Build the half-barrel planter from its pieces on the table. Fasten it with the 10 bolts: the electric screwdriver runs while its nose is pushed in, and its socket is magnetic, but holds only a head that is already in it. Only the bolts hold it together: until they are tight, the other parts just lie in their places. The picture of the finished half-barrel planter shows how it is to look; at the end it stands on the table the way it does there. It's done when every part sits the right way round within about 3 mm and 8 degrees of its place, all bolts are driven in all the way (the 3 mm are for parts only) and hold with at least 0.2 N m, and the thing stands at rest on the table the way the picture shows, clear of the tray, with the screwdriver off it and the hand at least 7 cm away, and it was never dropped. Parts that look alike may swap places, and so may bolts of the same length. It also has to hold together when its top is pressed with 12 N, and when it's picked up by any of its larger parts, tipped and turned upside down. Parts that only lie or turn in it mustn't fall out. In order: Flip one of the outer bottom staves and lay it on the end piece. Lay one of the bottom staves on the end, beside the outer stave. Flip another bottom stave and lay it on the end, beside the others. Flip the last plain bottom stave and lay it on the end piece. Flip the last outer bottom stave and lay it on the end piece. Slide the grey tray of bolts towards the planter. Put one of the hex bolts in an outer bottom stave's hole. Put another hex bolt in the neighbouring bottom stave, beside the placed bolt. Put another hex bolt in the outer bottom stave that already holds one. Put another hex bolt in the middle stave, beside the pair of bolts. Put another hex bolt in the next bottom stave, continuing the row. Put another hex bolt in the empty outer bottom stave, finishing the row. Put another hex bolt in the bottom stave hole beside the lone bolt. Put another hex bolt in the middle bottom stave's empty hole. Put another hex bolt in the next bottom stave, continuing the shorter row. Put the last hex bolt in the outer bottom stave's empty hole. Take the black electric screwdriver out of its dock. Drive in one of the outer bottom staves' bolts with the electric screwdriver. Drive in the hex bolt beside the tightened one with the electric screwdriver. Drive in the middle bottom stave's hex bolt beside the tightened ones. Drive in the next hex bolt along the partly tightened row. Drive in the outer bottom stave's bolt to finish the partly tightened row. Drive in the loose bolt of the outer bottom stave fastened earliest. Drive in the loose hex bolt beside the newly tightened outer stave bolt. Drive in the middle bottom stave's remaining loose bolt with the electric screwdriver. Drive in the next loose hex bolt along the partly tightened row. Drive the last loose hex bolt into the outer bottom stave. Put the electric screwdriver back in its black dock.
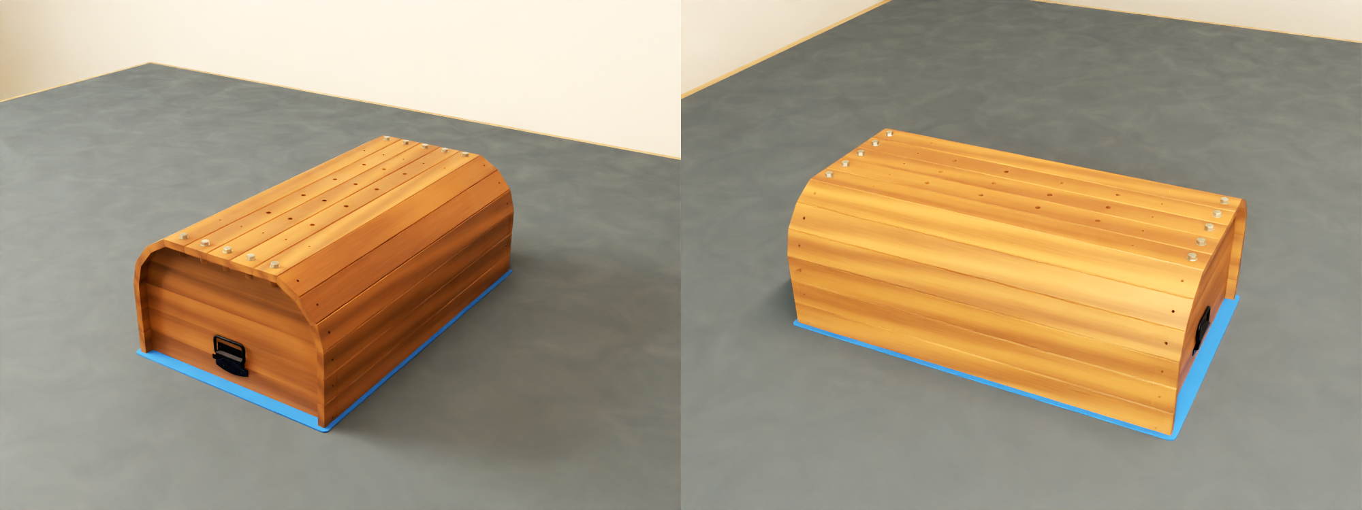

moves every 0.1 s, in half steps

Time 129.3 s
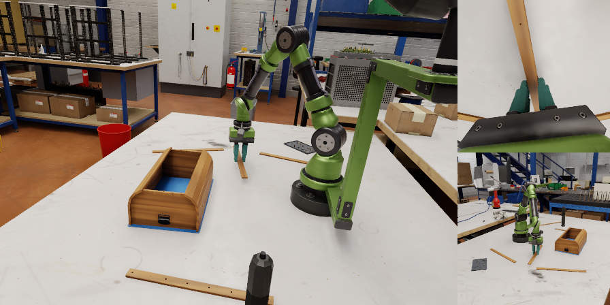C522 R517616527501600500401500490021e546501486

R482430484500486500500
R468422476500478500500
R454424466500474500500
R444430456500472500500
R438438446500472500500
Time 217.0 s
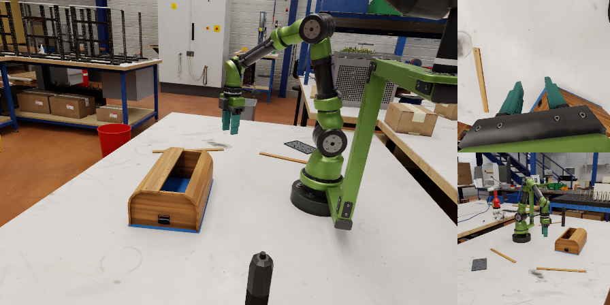C522 R508584516500600499552499415044e559493469

R586514564500528500500
R586514558500528498500
R588514552502528498500
R590514550502530500500
R592518548500532500500
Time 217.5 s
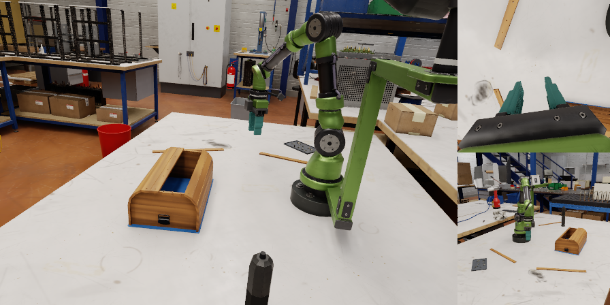C522 R530588531500600499530499405044e564492472

R592520546500532498500
R592524540500534498500
R594528536500536500500e484508524
R596534534502538500500
R594542530502540498500
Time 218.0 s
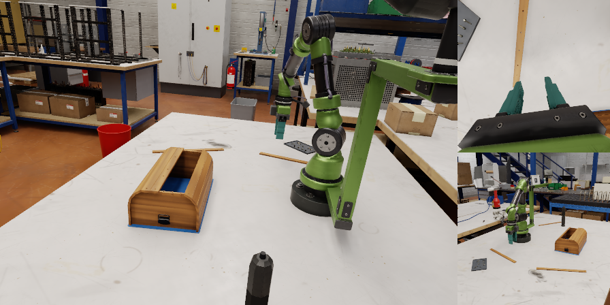C522 R558596543499600499493499400044e561494479

R588550524500542498500
R576558518500540500500
R556560514500530500500
R538554508500518498500
R520538504502508498500
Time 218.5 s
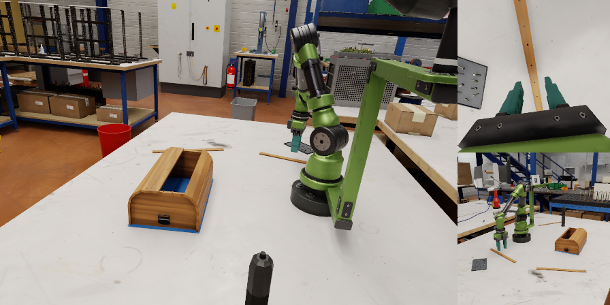C522 R577611547500600499463499407044e555501495

R506522500
R500510500
R498504498500500500500
R500500500
hold
hold
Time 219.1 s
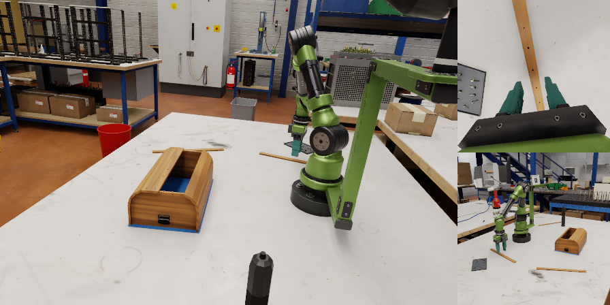C522 R577614547500600500462500408044e555502497

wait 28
R500506498500500500486
R500514498
R498524498
R498532498
R500530500
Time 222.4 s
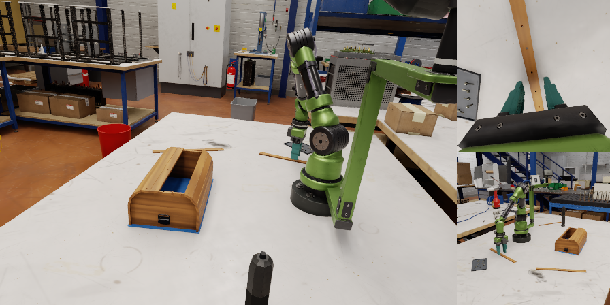C522 R577619547500600500462500408033e554504500

R500518500
R500508500
hold
hold
R500500500500500500470
hold
